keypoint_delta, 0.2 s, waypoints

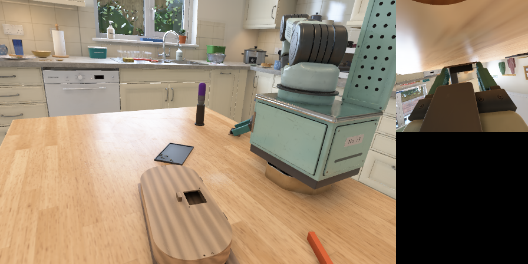R 194 345 994, -82 51 24, -28 0 -96, 66. Camera 370, 2 35 94, 100 -7 0

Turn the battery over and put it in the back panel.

R492471509507527477520524483
